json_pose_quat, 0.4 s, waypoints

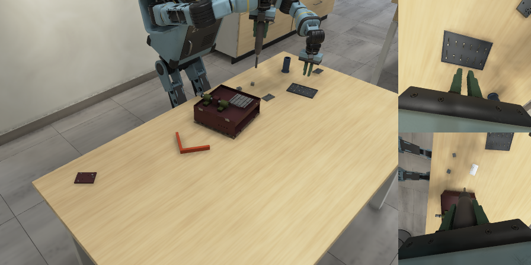R 456 3 1131, 0 -1 -100, 87 49 -1, 36. L 573 311 855, -1 -1 -100, -97 -22 1, 13. Base. Camera 1353 -1272 1768, -56 55 -62, 70 71 0
{"right": {"position": [0.456, 0.003, 1.131], "rotation": [0.000, -0.507, -0.862, 0.004], "gripper": 0.036}, "left": {"position": [0.573, 0.311, 0.855], "rotation": [0.007, 0.782, -0.623, -0.002], "gripper": 0.013}, "base": [0.000, 0.000, 0.000]}

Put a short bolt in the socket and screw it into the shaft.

{"right": {"position": [0.455, 0.002, 1.133], "gripper": 0.000}, "left": {"position": [0.572, 0.311, 0.831], "rotation": [0.006, 0.781, -0.624, 0.000]}}
